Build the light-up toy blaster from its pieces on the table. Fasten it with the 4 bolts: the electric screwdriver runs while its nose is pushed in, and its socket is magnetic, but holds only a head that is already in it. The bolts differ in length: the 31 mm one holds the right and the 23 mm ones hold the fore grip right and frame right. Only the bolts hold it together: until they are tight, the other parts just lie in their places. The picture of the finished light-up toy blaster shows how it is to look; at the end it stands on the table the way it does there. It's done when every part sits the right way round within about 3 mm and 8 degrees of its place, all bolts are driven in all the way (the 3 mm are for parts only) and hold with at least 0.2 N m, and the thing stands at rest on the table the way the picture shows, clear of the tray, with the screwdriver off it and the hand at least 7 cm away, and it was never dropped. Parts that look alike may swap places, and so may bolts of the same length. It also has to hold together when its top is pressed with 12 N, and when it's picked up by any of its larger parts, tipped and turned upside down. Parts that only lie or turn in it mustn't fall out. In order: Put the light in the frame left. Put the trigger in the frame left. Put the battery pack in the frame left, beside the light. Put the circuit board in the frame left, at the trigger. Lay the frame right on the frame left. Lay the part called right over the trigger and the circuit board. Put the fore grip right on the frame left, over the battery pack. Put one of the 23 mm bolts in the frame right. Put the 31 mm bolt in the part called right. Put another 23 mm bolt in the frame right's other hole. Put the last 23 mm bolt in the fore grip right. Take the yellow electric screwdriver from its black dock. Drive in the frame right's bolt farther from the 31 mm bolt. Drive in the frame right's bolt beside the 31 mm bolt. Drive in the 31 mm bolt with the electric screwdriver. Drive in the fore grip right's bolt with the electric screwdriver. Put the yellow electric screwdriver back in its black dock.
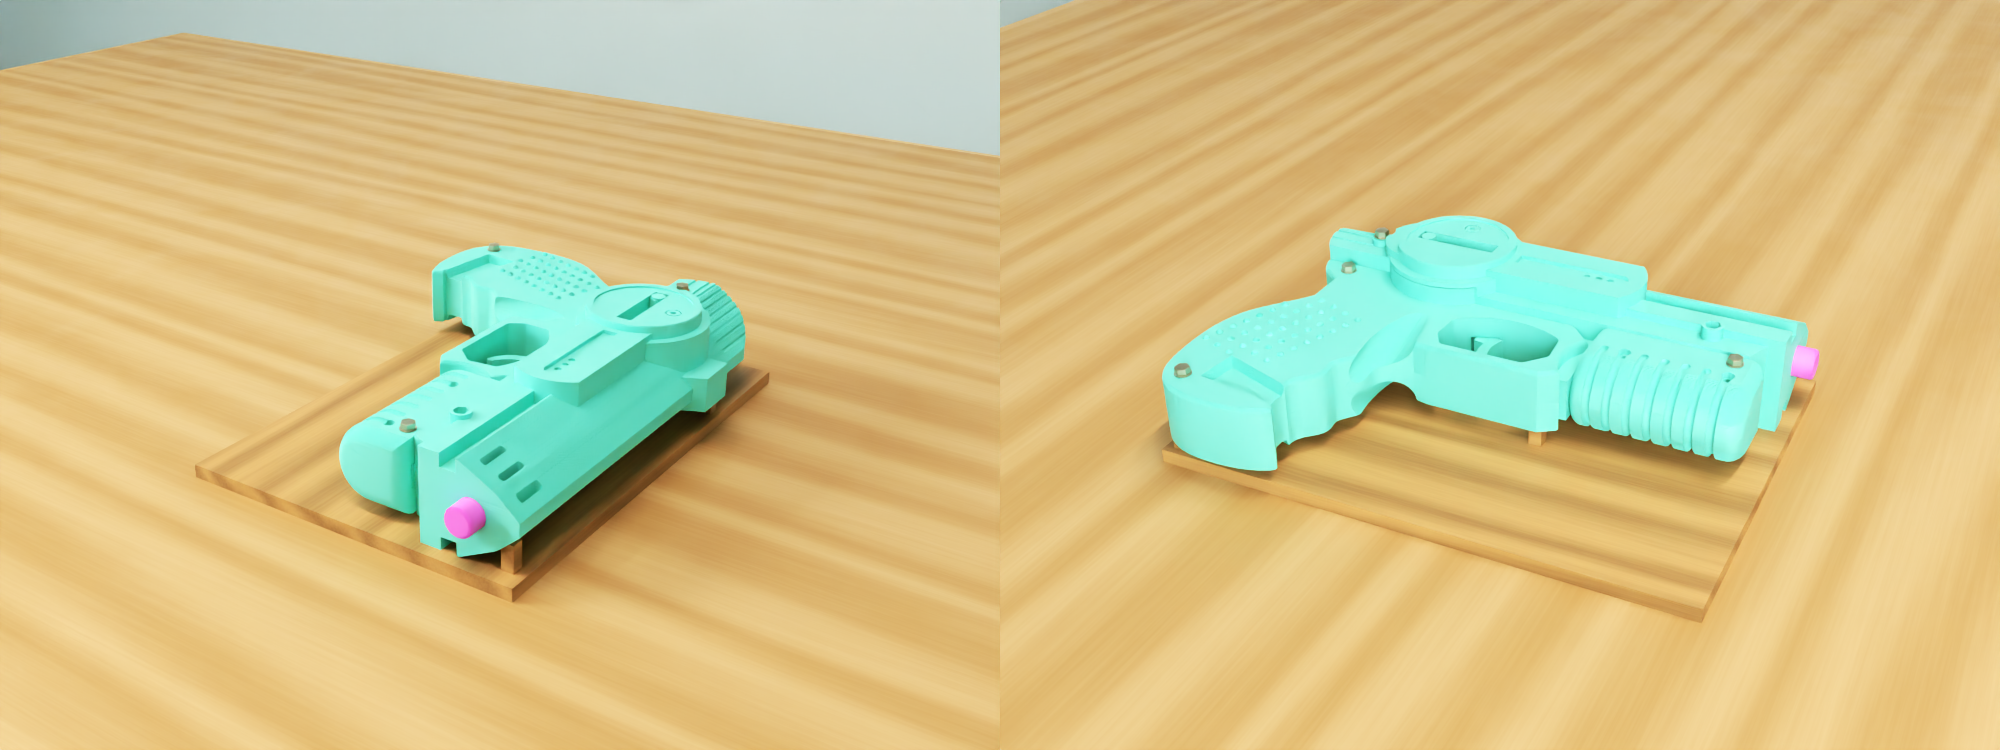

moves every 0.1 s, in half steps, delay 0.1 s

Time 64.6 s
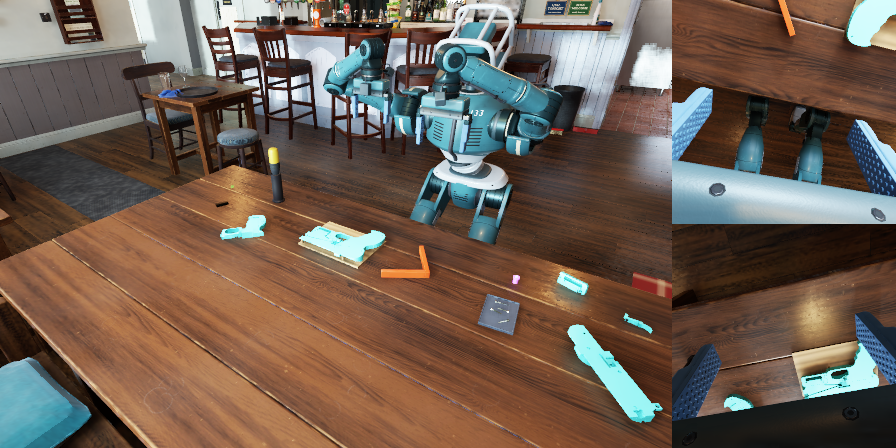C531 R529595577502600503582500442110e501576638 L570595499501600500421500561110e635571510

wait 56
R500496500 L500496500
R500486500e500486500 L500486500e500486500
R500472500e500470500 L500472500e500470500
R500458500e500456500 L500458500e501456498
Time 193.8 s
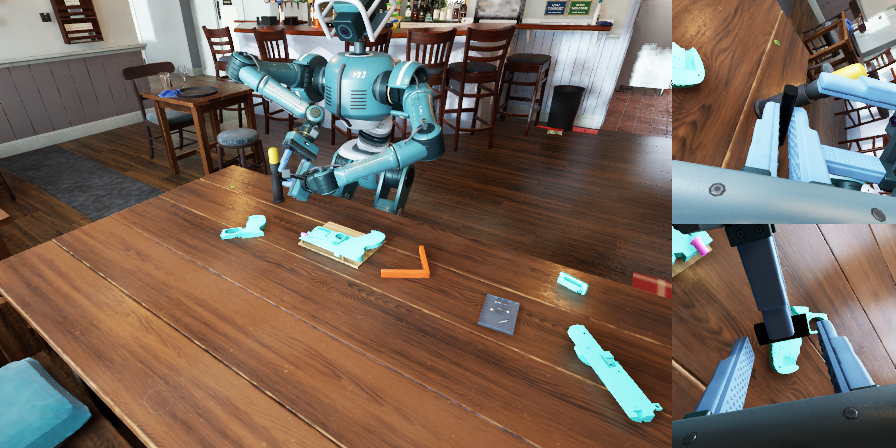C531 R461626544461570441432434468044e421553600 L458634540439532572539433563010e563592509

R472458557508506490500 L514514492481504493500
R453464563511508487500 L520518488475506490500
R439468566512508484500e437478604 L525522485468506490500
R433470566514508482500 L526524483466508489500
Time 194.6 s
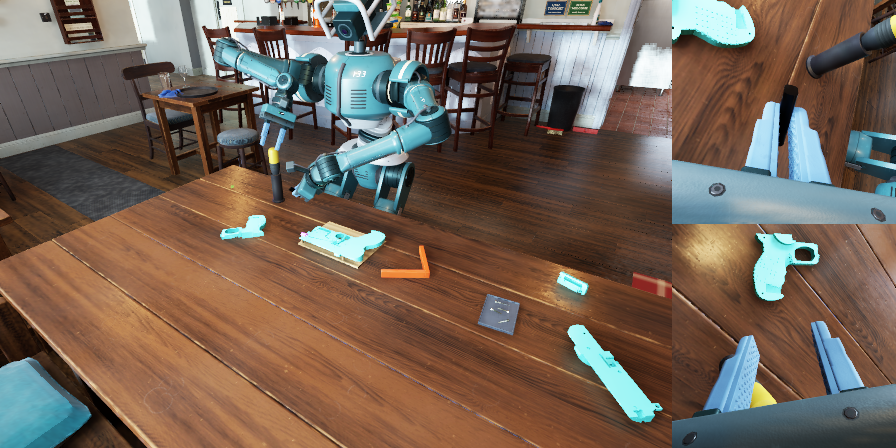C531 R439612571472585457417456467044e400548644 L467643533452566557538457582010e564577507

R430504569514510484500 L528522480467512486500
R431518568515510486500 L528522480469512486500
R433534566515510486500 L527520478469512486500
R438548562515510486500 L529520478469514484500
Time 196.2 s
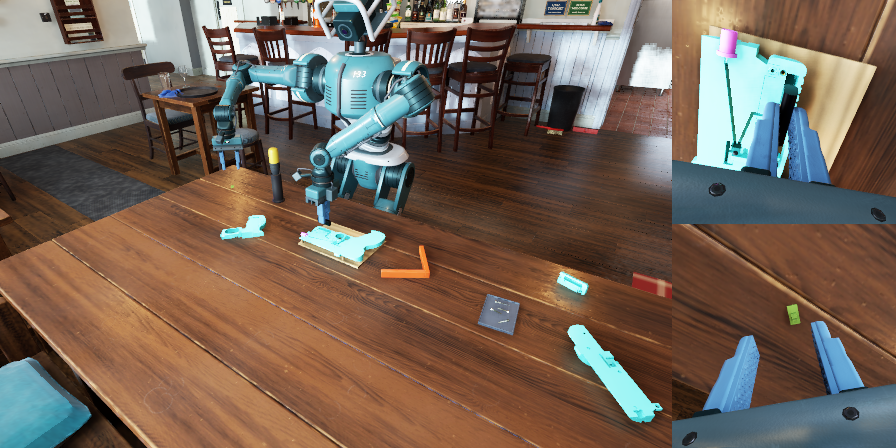C531 R392653617499600495402498481044e403574688 L490661516500600500561500579010e551562510

R490512509502502499500e500506500 L499510498e501514498
L500504500
hold
hold
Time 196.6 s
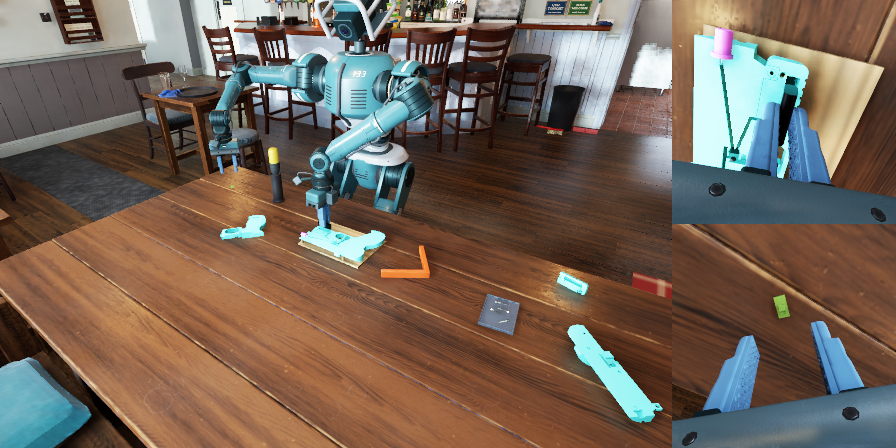C531 R389656620500600497401500483044e403575688 L490664516501600499561501579010e551565509

hold
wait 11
L501502502
L499506502
L499508504e501514498
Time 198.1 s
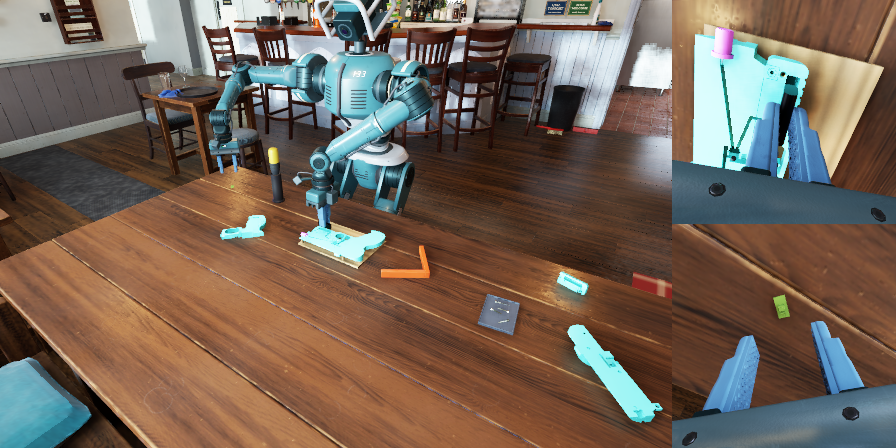C531 R389656619500600497401500483044e403575688 L490663516500600499561501579010e551565509

L499508502
L501510502e506518498
Re501508502 L499508502498500501500
L501506502e504510499
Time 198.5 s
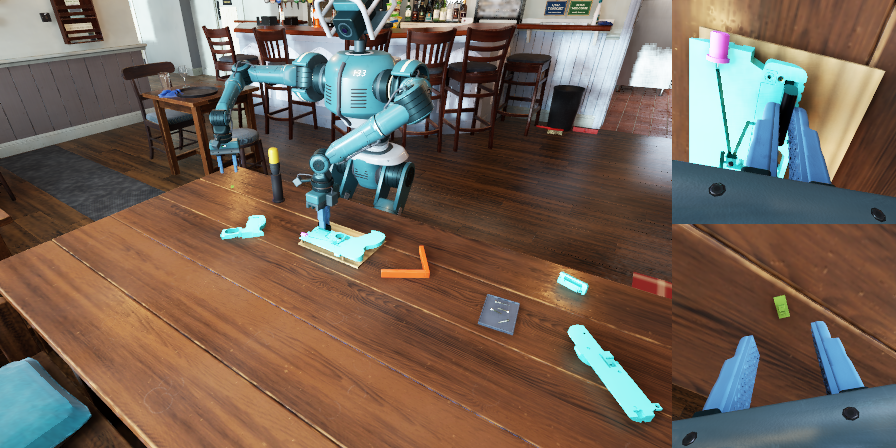C531 R389656619500600497401500483044e403575688 L489665516500600499561501579010e551568509

L500502500
L502508501
L500504500
L500504500
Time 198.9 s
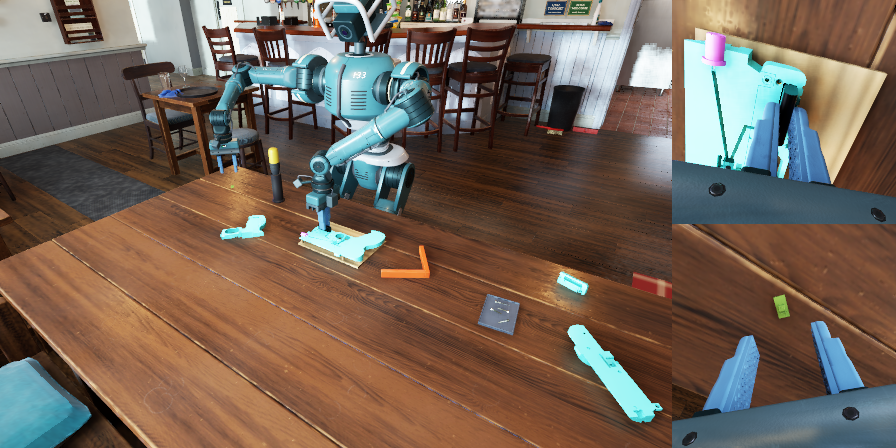C531 R389656619500600497401500483044e403575688 L490667517500600498561501579010e551569509

L500504500
L500506500
L500506500
L500504500
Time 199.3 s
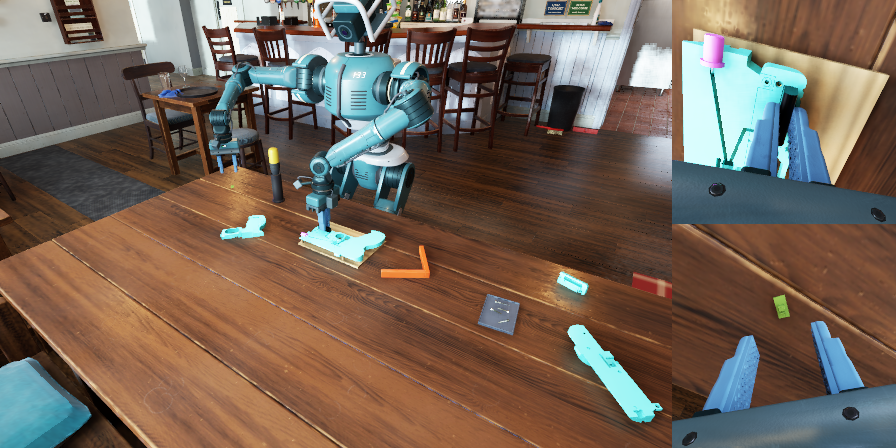C531 R389656619500600497401500483044e403575688 L490668517500600498561501579010e551570509

L500504500
L500504500
L500506500
hold
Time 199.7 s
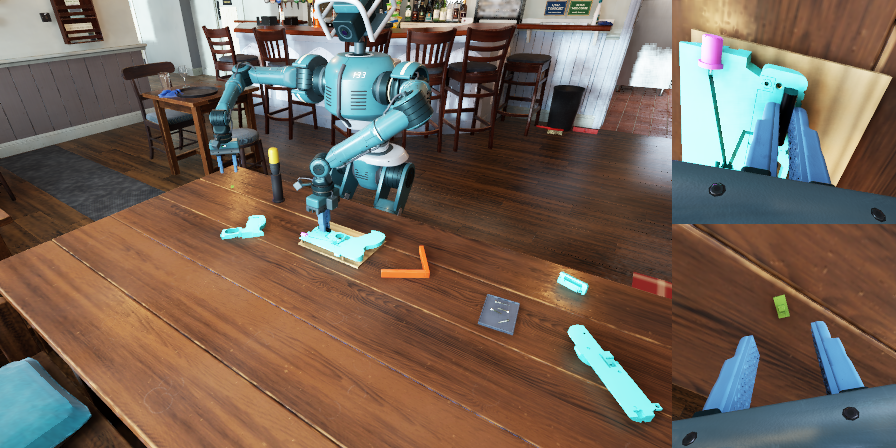C531 R389656619500600497401500483044e403575688 L489669516500600498561501579010e551570509

L500500500
hold
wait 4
L500500500500500500515
L501500502500500500508
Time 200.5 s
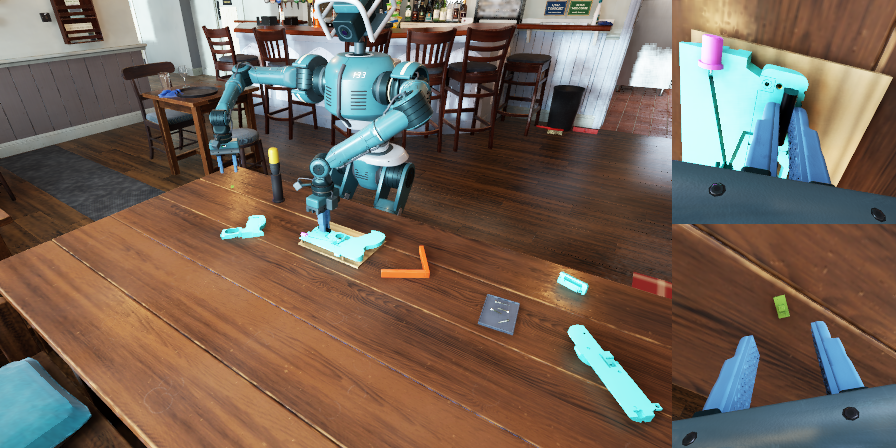C531 R389656619500600497401500483044e403575688 L489669516500600498561501579010e551570509

hold
hold
hold
L500496500
L500492500
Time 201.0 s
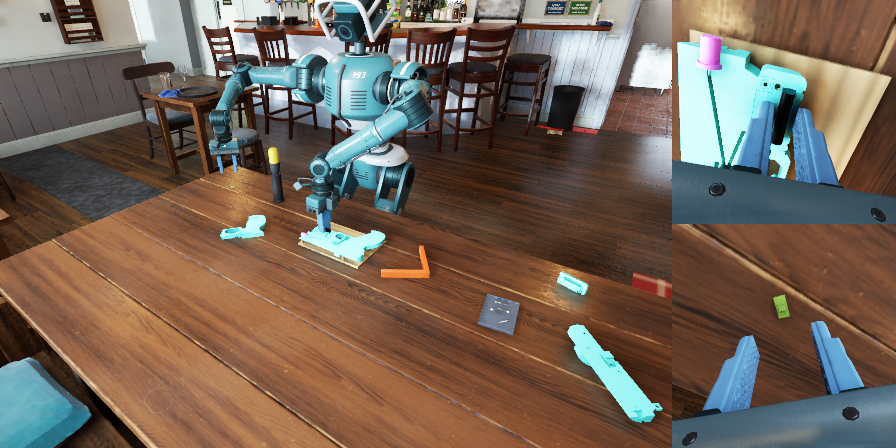C531 R389656619500600497401500483044e403575688 L489669517500600498561501579018e551570509

L500478500
L499462498
L499448498
L500442500
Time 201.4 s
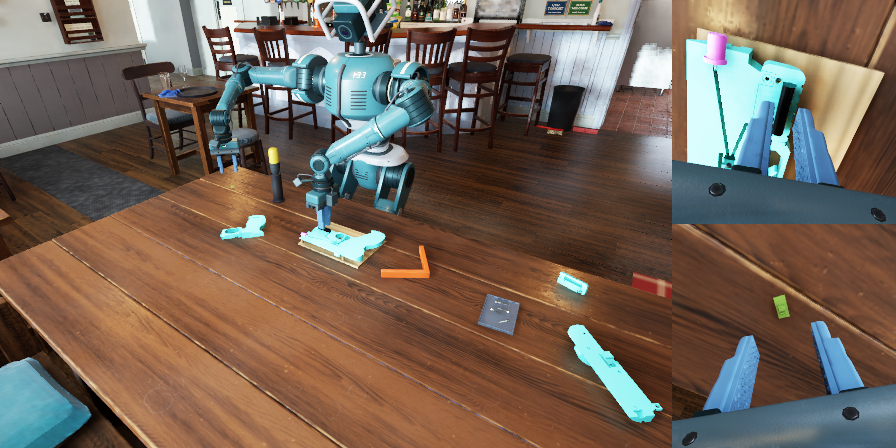C531 R389656619500600497401500483044e403575688 L489664517500600498561501579018e552568509

L501450502
L501464502
L500482500
hold
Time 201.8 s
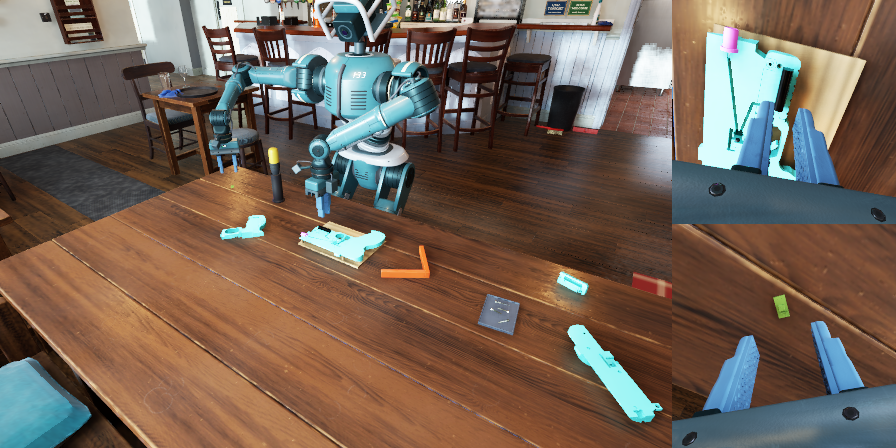C531 R389656619500600497401500483044e403575688 L490654517500600498561501579018e555563509

L500500500
hold
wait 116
R500500500500500500479
R501506498
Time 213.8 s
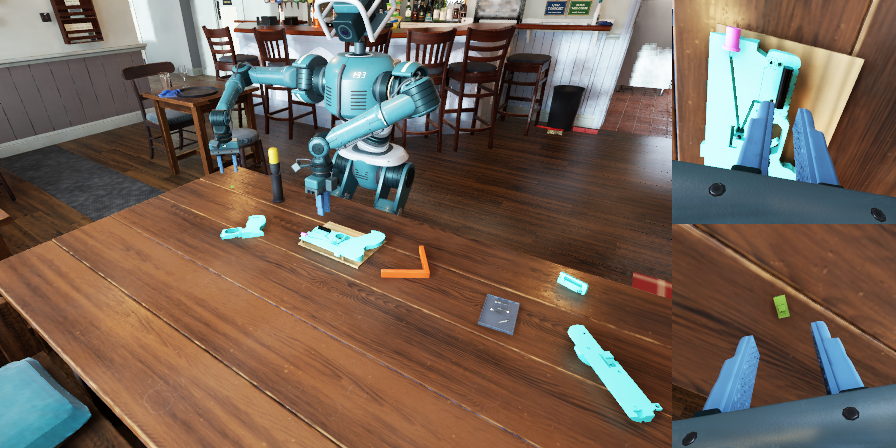C531 R389656619500600497401500483044e403575688 L489653517500600498561501579018e555562509

R500514494
R502528491
R503542489
R501546489500498500500
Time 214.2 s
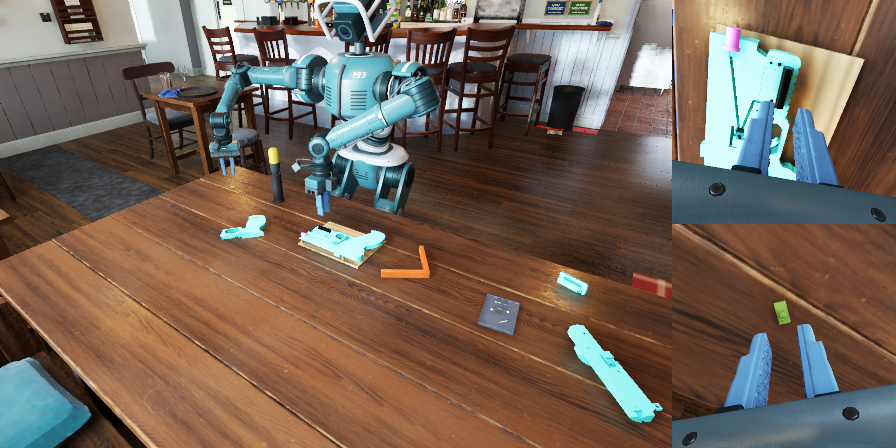C531 R389659618500600497401500483023e402575686 L489653517500600498561501579018e555562509

R502544491
R501534496
R502522499
R500510500
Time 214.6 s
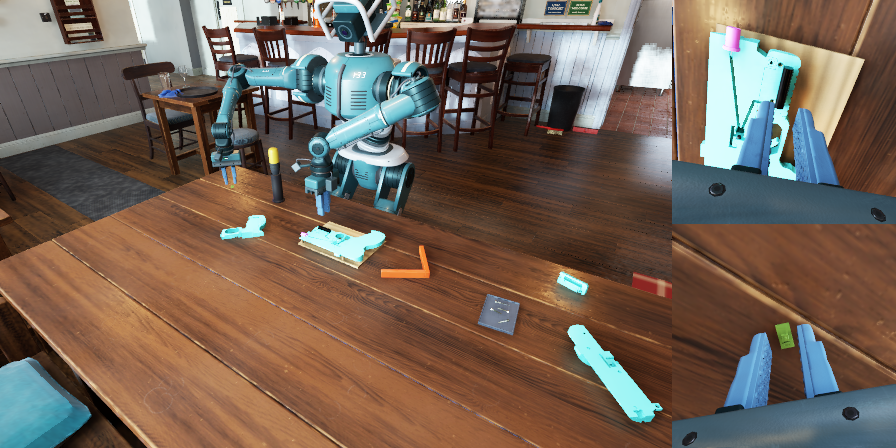C531 R390668617500600497402500482023e400577680 L489653517500600498561501579018e555562509

hold
hold
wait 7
R500502500
R500506500
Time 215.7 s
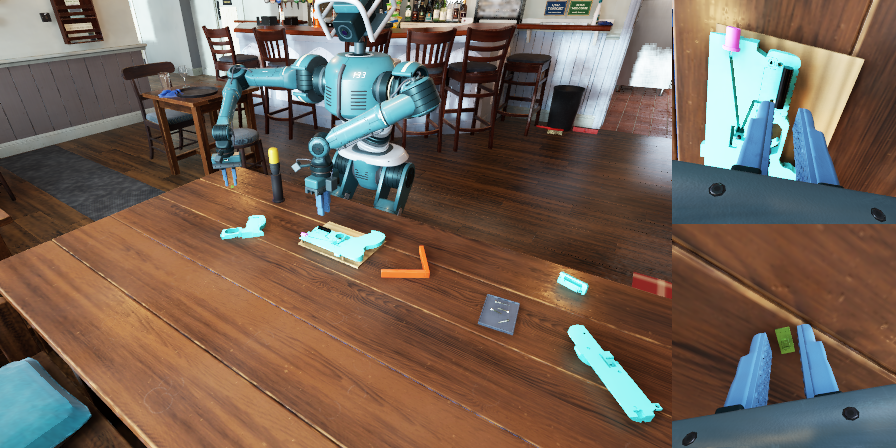C531 R390669617500600497402500482023e400577680 L489653517500600498561501579018e555562509

R500508500
R500508500
R500508500
R500508500
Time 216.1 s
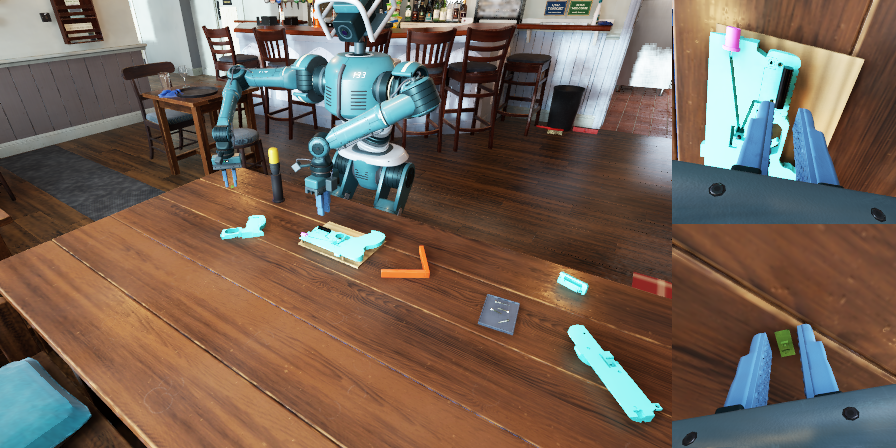C531 R390671617500600497402500482023e400577679 L489653517500600498561501579018e555562509

R500506500
R500504500
R500504500
R500506500
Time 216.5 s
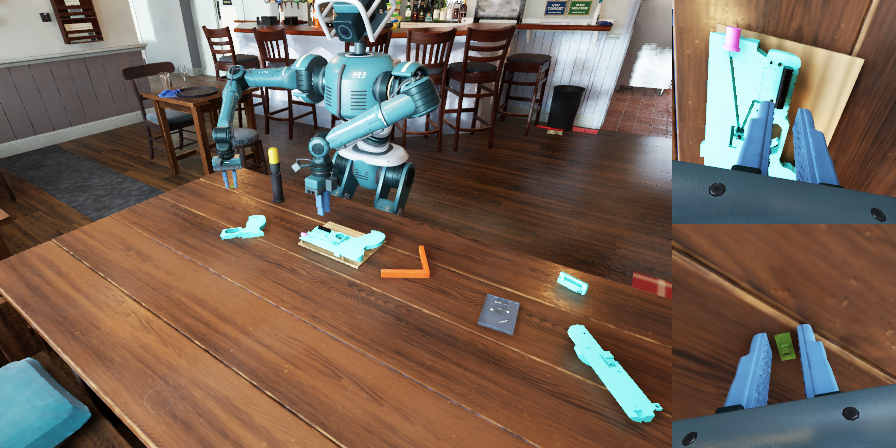C531 R390672617500600497402500482023e399578679 L489653517500600498561501579018e555562509

R500506500
R500500500
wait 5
R500500500500500500496
hold
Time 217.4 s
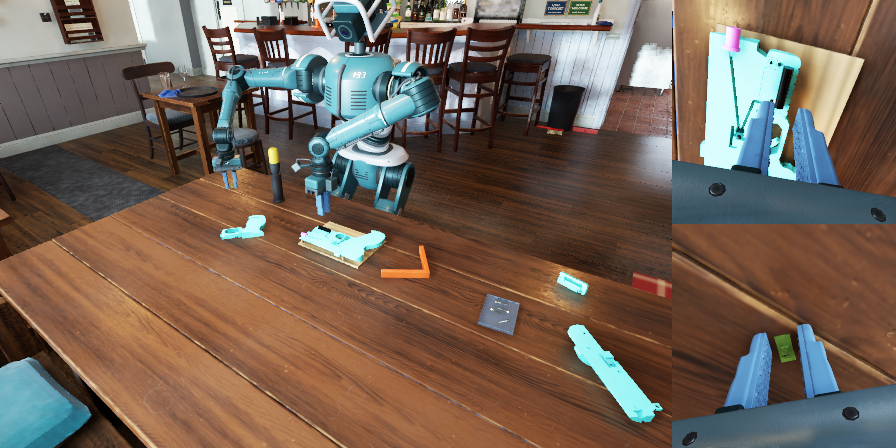C531 R390672617500600497402500482023e399578678 L489653517500600498561501579018e555562509

R500500500500500500496
R500500500500500500496
R500500500500500500496
R500500500500500500496
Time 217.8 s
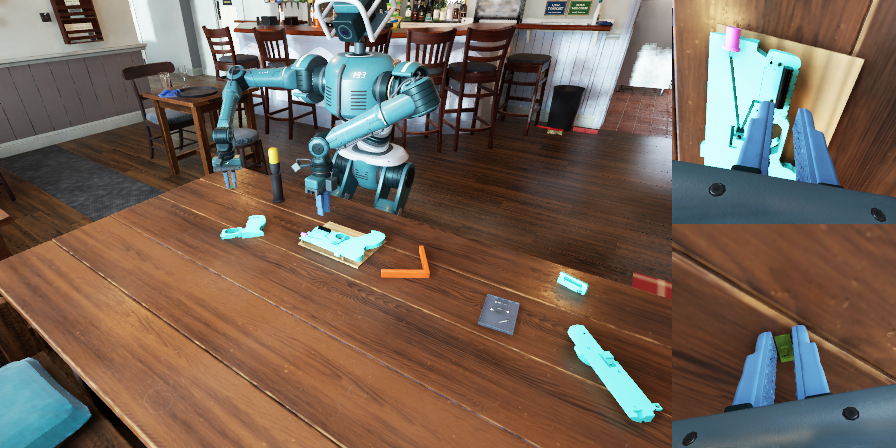C531 R390672617500600497402500482015e399578678 L489653517500600498561501579018e555562509

R500500500500500500497
hold
R500500500500500500497
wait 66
R500498500 L500500500500500500504
R500492500 L499496502501504502500
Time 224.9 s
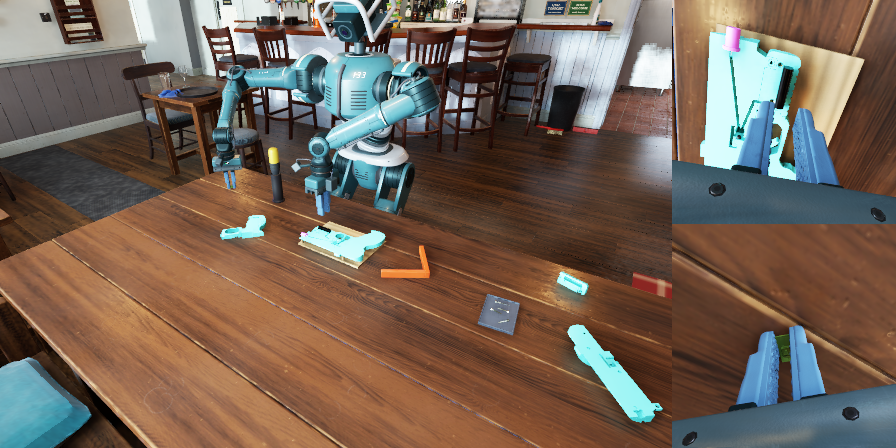C531 R390672617500600497402500482011e399578678 L489653517500600498561501579018e555562509

R502482499 L495492505500508506500
R503468497500502500500 L490486509501516510500
R506456492499506498500 L487482514499522513500
R512450482498512494500 L483476515498528517500
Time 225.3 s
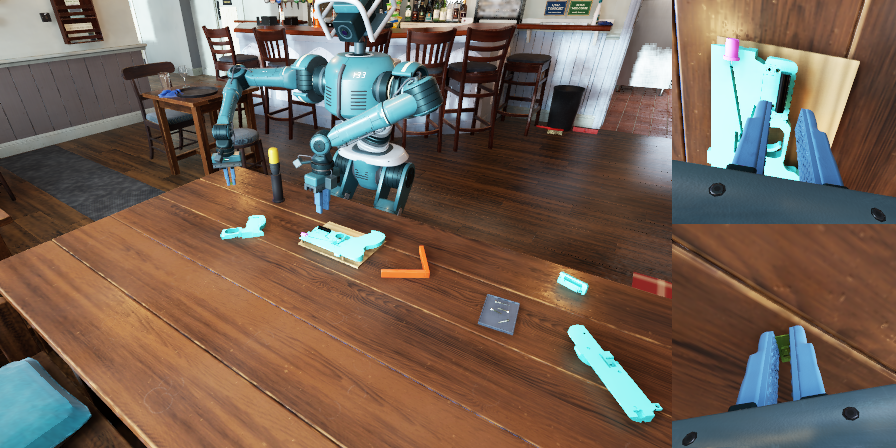C531 R390667616500600497401500483011e400577680 L488651518495600498567504574022e557562509

R522452473498518492500 L482474517499532519500
R533460462499526488500 L482472519499532521500
R540468456498530486500 L482472519497532519500
R543470451498534484500 L480472520495532520500
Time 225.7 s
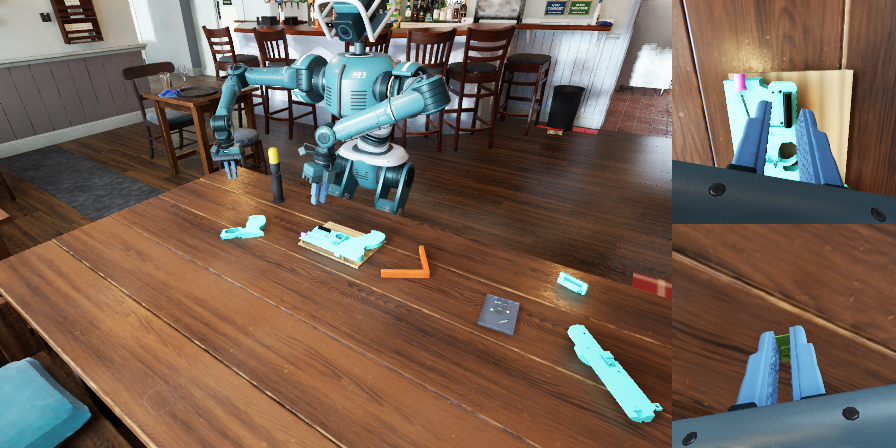C531 R397657609508600495400508502011e399575679 L483645522480598500582517555022e563561509

R543470451498534484500 L480472520493532521500
R542472449500534484500 L482470519493532521500
R542472449502534483500e490488463 L482470519493530521500
R542472449504534482500 L482472519491530521500
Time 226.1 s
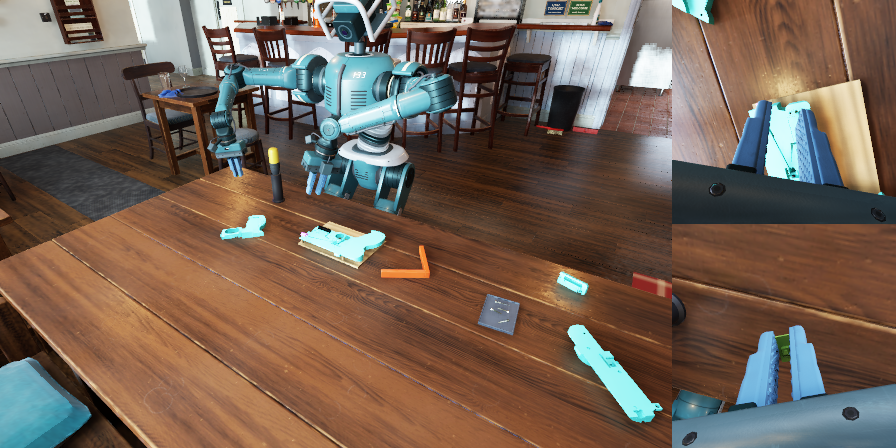C531 R405652600516598492404518523011e398575674 L479639526467594501588530536022e566561509

R542470449502534483500 L480472520489530522500
R543472451504534482500 L482472519489530522500
R543472451504534482500 L482470517487530522500
R542472449505534482500 L482470519487528522500
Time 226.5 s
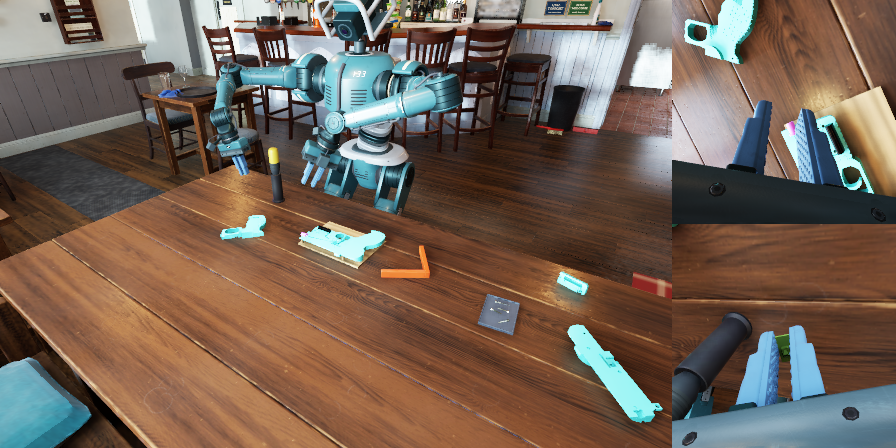C531 R414646589526596489416528547011e396573666 L475633530453588503588546514022e570560509

R542472449505534480500e495488460 L482470519485528521500e513494503
R542472449507532479500 L482470519483526521500
R543472451507532481500 L482472517483526521500
R545472451509532481500 L479478516487524520500
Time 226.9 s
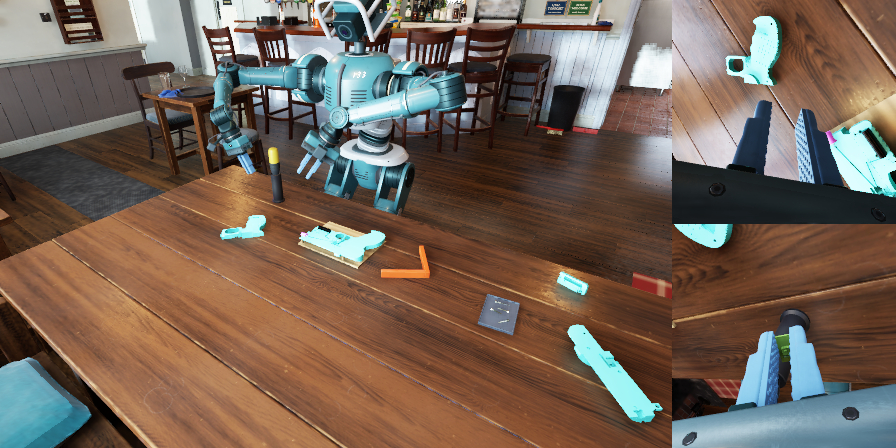C531 R423640579536592486434536567011e395571658 L471626534441580503580559490022e573560509

R545474451509532481500 L477490515488520516500
R542474449509530481500 L474504511491512511500
R543474451511530478500 L473512509496508507500
R541476452513530478500 L478516504e479506497
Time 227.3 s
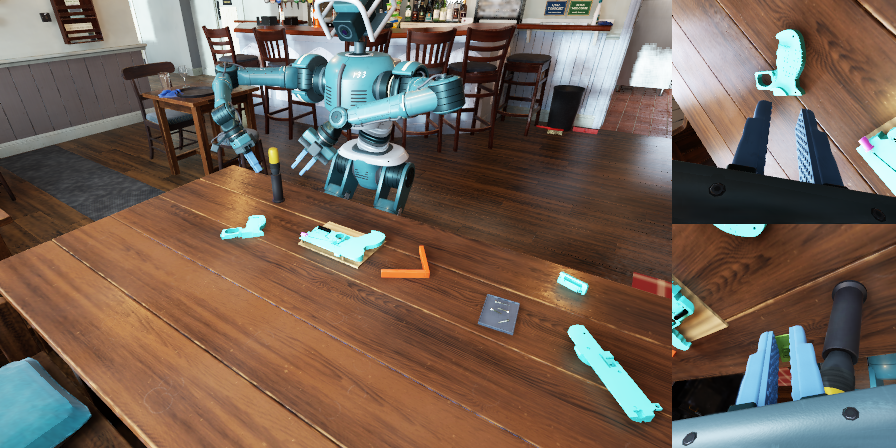C531 R432634568545588483457538582011e395570649 L465625537433574505571566475022e572561509

R543482451513528480500 L486512502
R542492449513528480500e506500455 L494506500498500501500
R542498449513528478500
R542504449515528477500 L500502500500500500500
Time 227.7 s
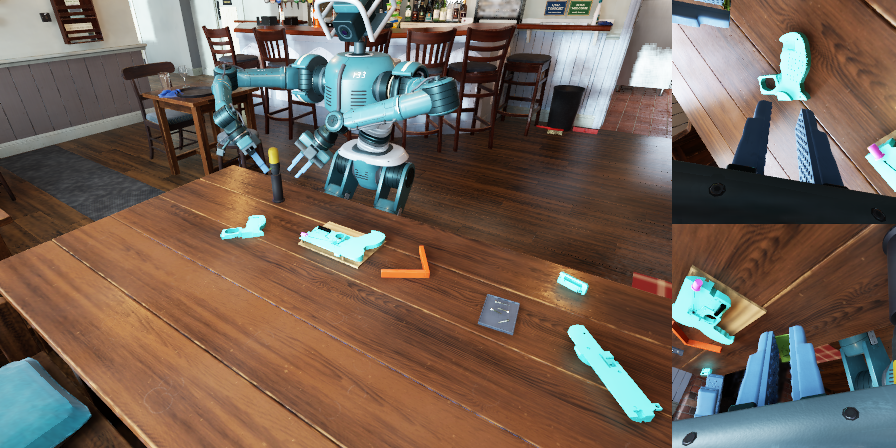C531 R441631558554582481481534592011e396570640 L463627537432573506570567474022e568562508

R541508452515528479500
R540508450517528479500
R539508452517526479500
R536508455515522479500
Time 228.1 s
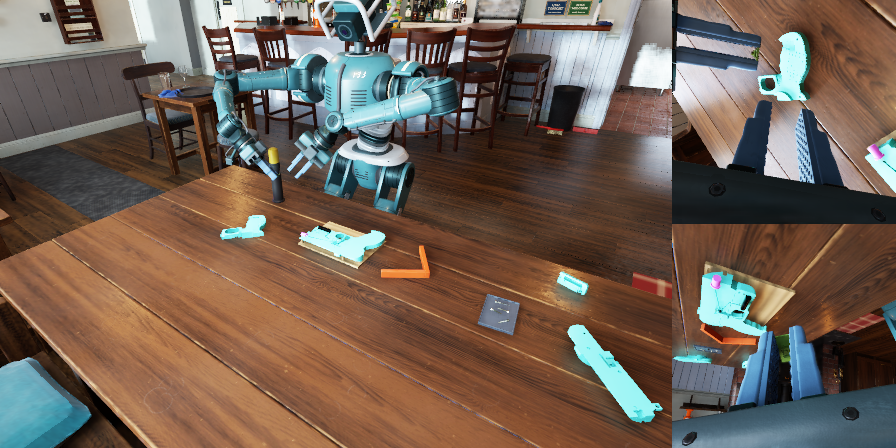C531 R451633546564574479507521597011e399574627 L463627537432574506570567475022e568563508

R531508463512518482500
R522506473508512490500
R514504484505508495500
hold
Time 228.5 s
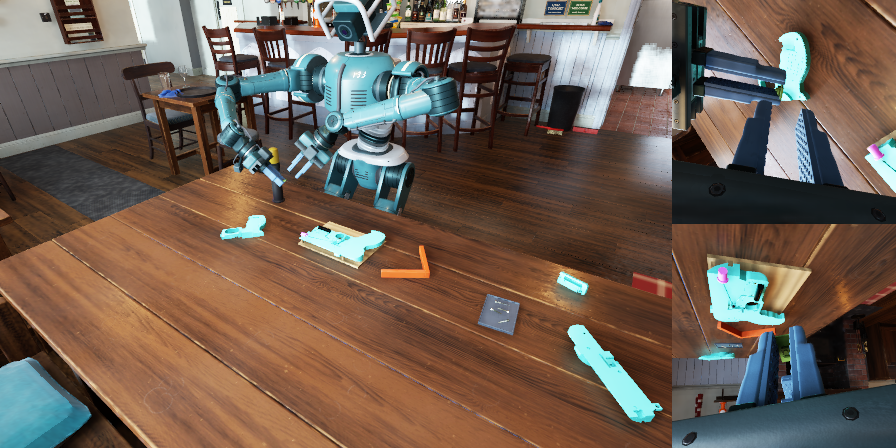C531 R456634540568570478518514597011e401577623 L463627537432574506570567475022e568563508

hold
hold
R500500500500500500500
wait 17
L500500500500500500489
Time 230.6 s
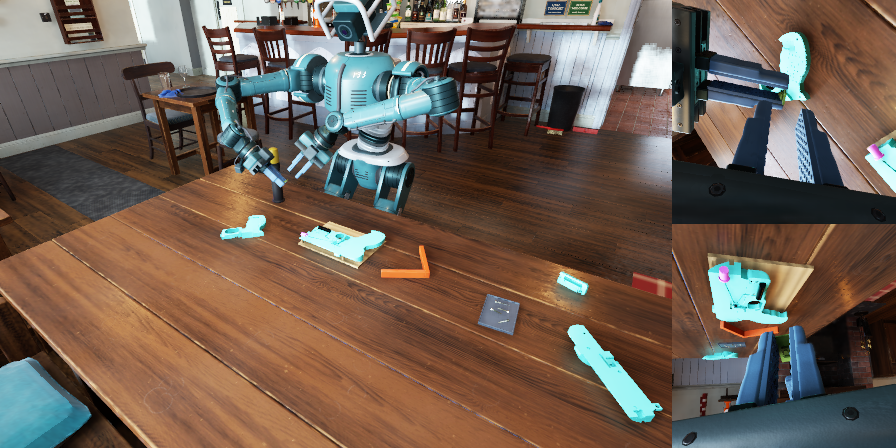C531 R456634540568570477519513597011e402577622 L463627537432573506570567475022e568563508

L498504501501498502500
L494508500
L488516501501498502500
L482518501501498502500
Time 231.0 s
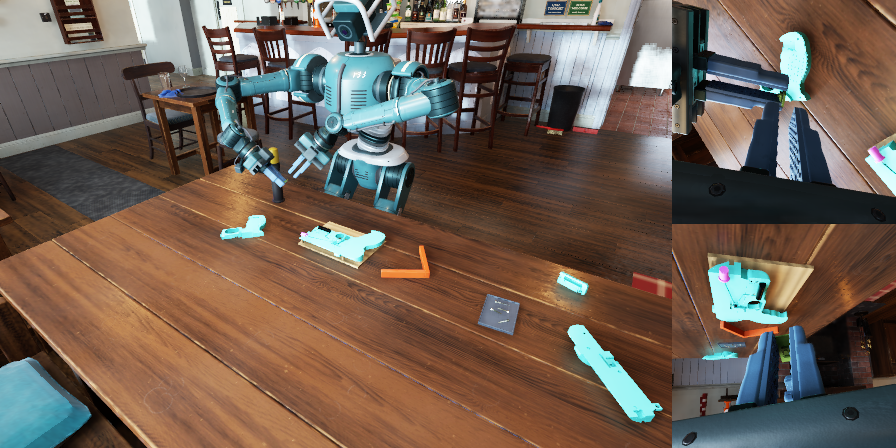C531 R456634540568570477519513597011e402577622 L462628537432573505570567475011e568564508

L482520501501498502500
L484518500501498502500
L488514501
hold
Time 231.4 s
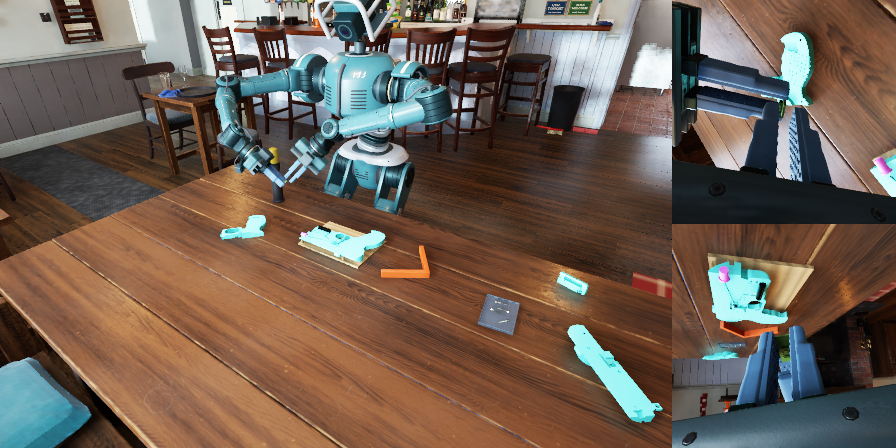C531 R456634540568570477519513597011e402577622 L458632538431572505569568477011e564568508

hold
L500500500
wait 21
L500502500
L498502501
L496502501
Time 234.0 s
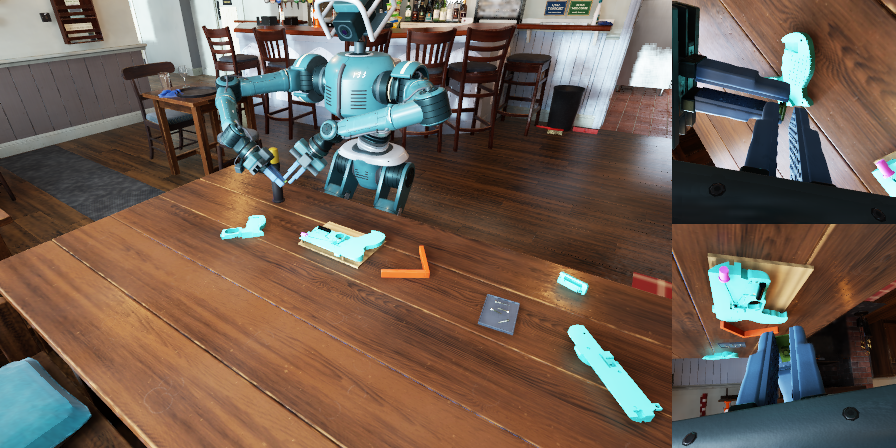C531 R456634540568570477519513597011e402577622 L458633538431572505569568477011e563568508

L496502501
hold
L498502501
hold
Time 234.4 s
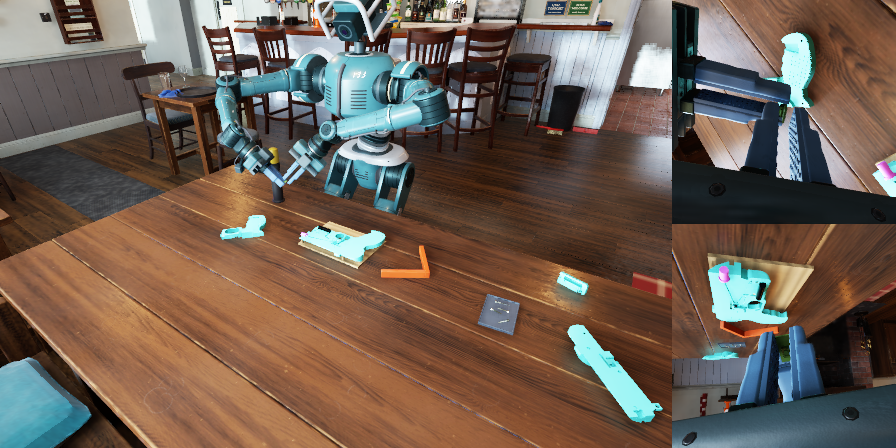C531 R456634540568570477519513597011e402577622 L457633538431572505569568477011e562569508

L500500500500500500490
L500500500
hold
hold
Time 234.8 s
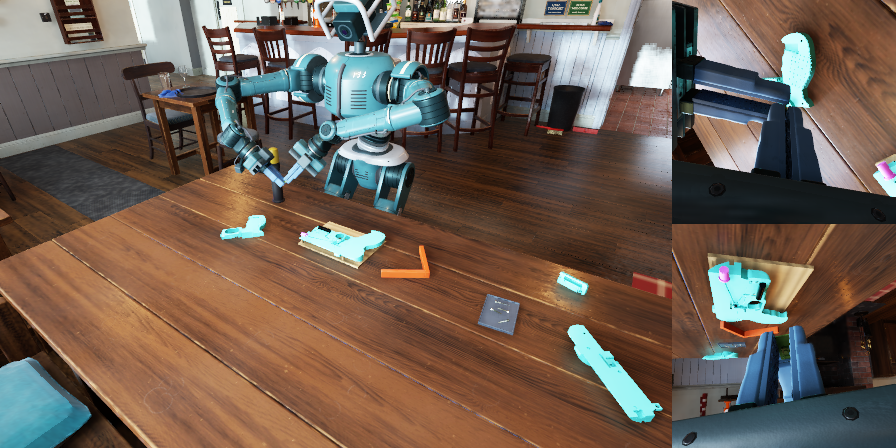C531 R456634540568570477519513597011e402577622 L457634538431572505569568477001e562569508

hold
hold
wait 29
R500500500500500500510
hold
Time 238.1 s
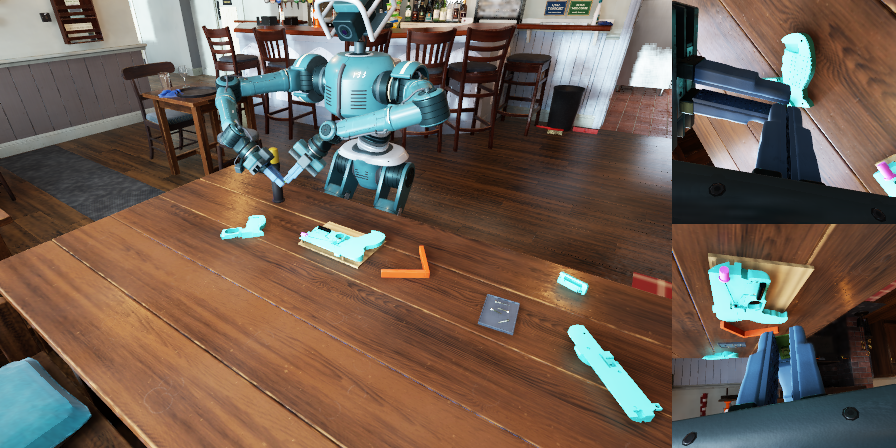C531 R456634540568570477519513597013e402577622 L457634538431572505569568477000e562569508

hold
hold
R498498501
R492492502
R483484505
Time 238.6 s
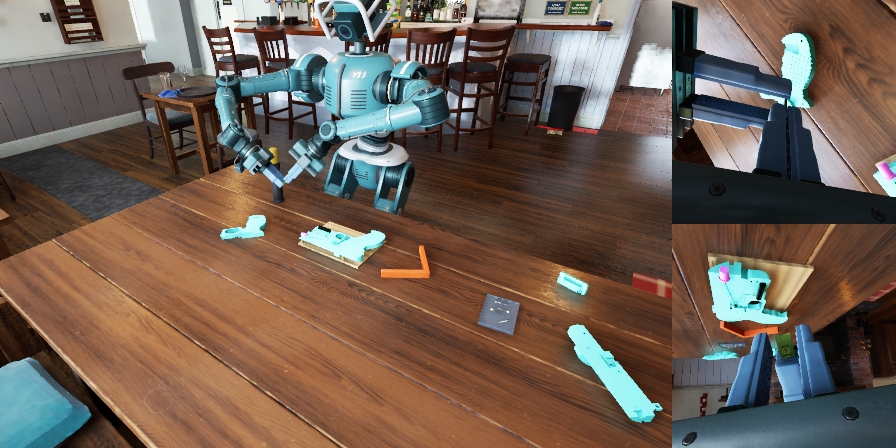C531 R455634540568570477519513597021e401577622 L457634538431572505569568477000e562569508

R469474508 L500500500498500501500
R459472509501498504540 L502502499496504499500
R452480505501496510540 L505502497491508498500
R451496497500494516540 L508504492487514497500e499478502
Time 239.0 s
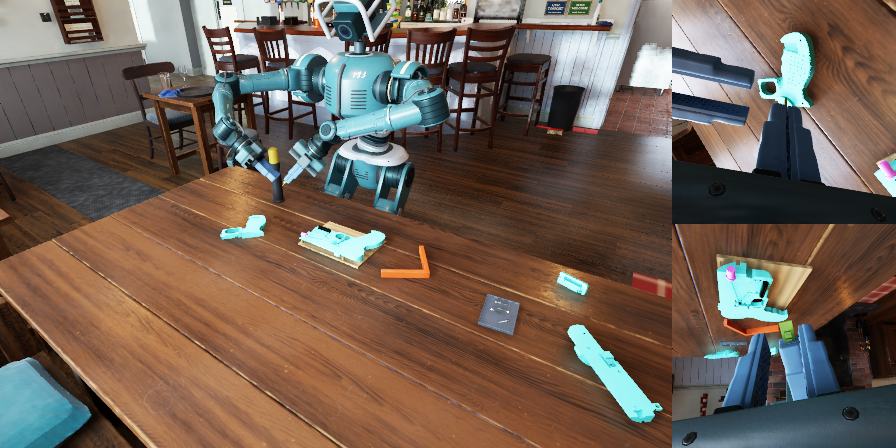C531 R449629541567571478518513597029e400575625 L457634538431572504569567474000e562569508

R451516488502492524540 L509506489482520496500
R454532481503490532540 L511508489478524496500
R453542478504488536540 L515508486476528494500
R454544475504488536500 L515508486475528492500
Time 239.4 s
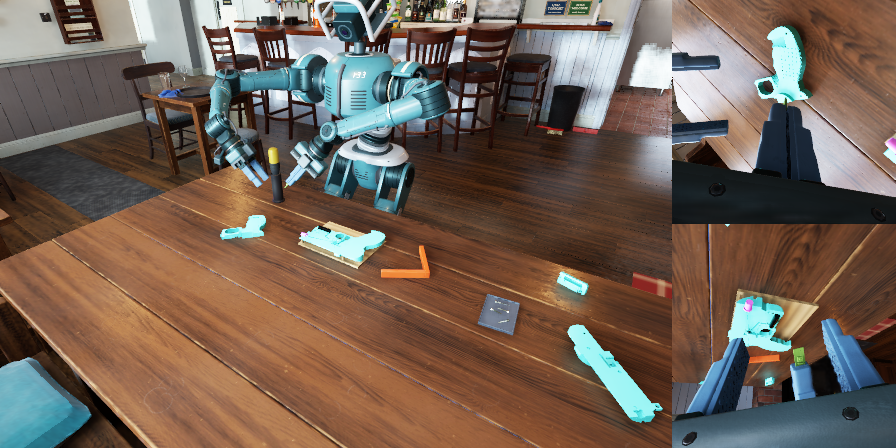C531 R439633539553583482509515598061e402571621 L459635535434575504565561455000e562564508

R453544473504488536500 L512508484475528492500e491464506
R453544473504486536500 L513508486476530494500
R454544475506486536500 L515506486478530494500e499480504
R454544475507486535500 L515508486478530494500e504494501
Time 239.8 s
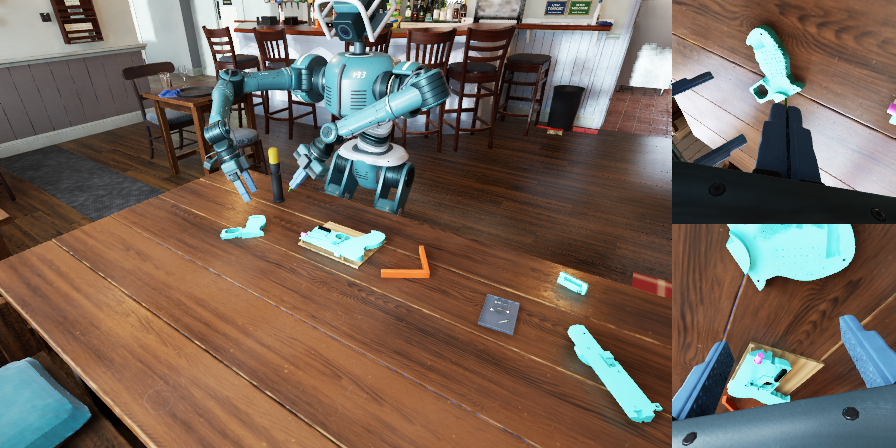C531 R429642533532594489496513599091e407570611 L462637533438579504556547432000e561558509

R453542473507486535500 L513508486478530494500
R456540475507486535500 L513510486478530494500e506506498
R459534478508488531500 L513508486478532494500e508510498
R466528482507490525500 L515510486478532494500
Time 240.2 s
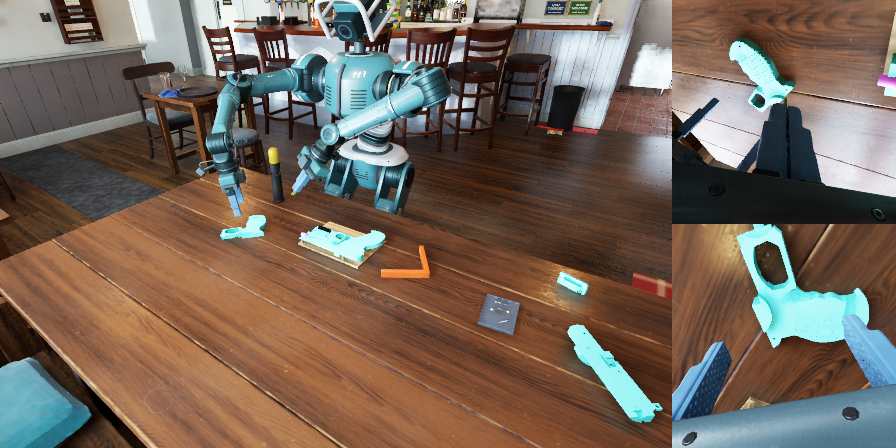C531 R420651528508600497483504599092e416572601 L465639530443582504540532414000e562557509

R476518488505494517500 L514506484479532493500
R486512493503496510500 L513506486479532493500e508506498
L515508486479532493500
L515510486479532493500
